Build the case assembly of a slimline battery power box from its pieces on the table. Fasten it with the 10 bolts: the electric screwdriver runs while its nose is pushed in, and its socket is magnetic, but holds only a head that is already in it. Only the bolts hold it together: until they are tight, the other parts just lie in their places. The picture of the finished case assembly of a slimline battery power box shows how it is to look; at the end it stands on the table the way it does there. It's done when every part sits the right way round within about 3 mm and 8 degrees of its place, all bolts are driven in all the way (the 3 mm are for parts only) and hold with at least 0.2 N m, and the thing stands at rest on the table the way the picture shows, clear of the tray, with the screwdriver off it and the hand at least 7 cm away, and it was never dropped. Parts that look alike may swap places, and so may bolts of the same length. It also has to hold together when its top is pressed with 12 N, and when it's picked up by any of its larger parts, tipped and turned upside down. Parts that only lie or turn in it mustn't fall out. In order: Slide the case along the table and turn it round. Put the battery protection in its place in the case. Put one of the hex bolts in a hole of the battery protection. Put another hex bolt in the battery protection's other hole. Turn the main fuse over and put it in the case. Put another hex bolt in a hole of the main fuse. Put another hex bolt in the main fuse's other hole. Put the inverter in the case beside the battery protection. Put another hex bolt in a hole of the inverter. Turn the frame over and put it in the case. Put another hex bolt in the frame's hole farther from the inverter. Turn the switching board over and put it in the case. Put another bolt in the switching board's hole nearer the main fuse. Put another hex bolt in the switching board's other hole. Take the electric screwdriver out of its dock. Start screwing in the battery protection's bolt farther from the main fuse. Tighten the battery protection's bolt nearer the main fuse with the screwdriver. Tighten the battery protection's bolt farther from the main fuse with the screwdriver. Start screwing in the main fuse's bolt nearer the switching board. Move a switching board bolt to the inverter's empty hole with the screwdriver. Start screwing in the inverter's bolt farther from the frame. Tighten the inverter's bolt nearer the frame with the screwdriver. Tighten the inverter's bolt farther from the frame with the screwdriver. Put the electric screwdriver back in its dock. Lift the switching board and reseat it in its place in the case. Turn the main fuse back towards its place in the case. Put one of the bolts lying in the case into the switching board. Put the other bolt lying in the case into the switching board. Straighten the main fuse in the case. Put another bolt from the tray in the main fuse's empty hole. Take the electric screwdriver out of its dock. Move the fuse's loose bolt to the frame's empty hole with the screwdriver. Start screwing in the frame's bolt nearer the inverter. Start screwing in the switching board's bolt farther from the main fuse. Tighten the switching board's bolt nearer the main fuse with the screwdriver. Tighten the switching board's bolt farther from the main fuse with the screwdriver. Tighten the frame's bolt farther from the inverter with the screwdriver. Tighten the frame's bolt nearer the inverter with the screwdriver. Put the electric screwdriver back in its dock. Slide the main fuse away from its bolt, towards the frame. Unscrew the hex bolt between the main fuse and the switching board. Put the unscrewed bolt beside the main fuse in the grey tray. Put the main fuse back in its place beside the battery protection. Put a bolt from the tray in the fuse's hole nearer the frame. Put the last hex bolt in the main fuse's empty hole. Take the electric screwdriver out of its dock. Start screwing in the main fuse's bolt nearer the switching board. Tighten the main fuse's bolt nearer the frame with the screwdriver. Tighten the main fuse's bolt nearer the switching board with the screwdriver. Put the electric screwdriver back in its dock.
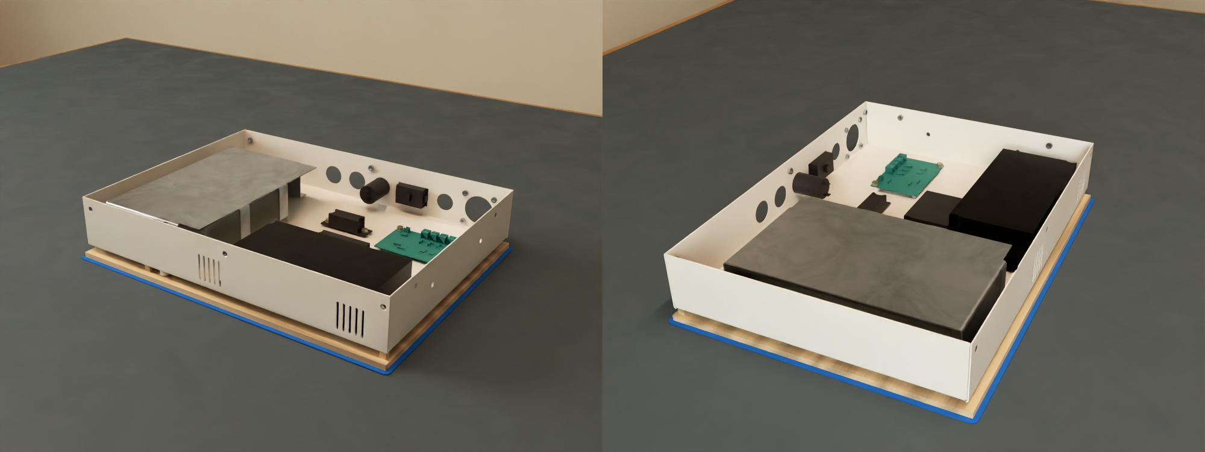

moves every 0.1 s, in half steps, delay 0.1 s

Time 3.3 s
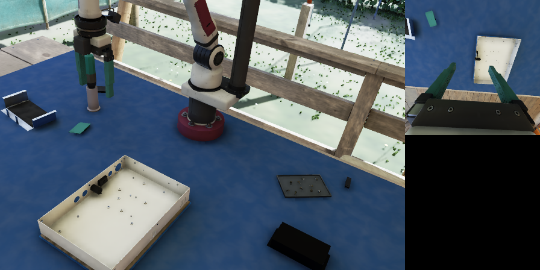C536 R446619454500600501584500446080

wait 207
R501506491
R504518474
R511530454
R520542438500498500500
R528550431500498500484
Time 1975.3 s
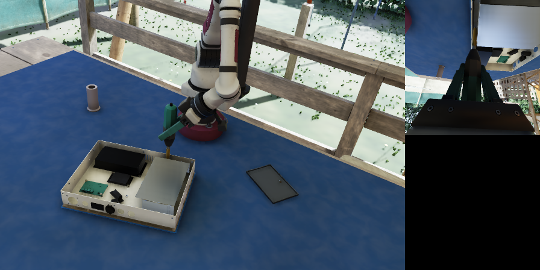C536 R488660469436575517474500403034

hold
hold
hold
R501500498
R500502500
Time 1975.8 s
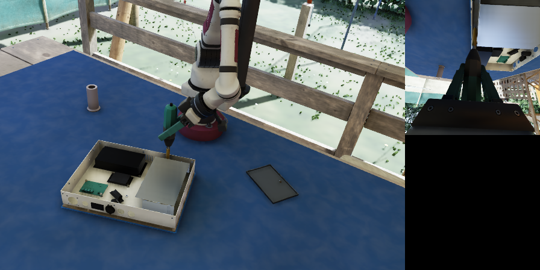C536 R488660469436575517474500403034

R499500502
R498500503
hold
hold
hold
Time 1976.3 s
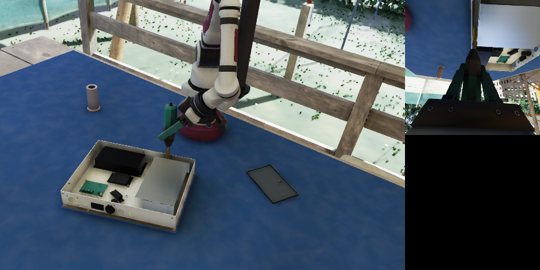C536 R488660469437576517474500403034

hold
hold
hold
hold
hold
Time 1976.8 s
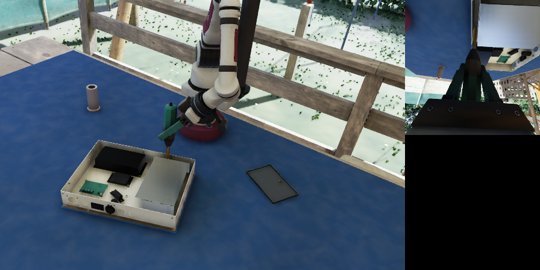C536 R488660469437576517474500403034

hold
R498500503
R499500504
hold
hold
hold
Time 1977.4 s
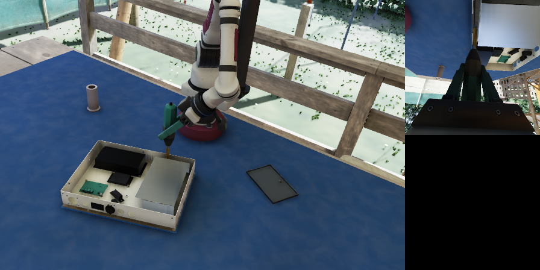C536 R488660470436575517474500403034

hold
hold
hold
hold
hold
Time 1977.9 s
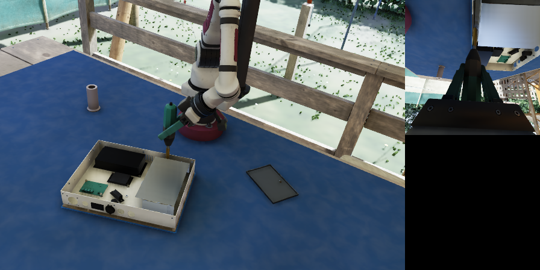C536 R488660470436575517474500403034

hold
hold
R500502500
R500506500
hold
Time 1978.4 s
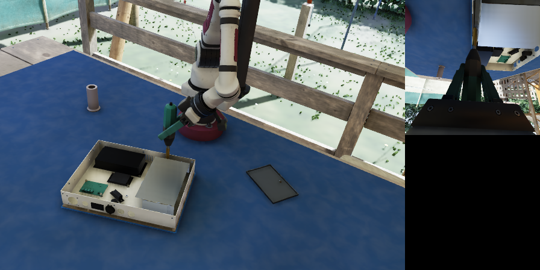C536 R488660470436575517474500403034

hold
hold
hold
hold
hold
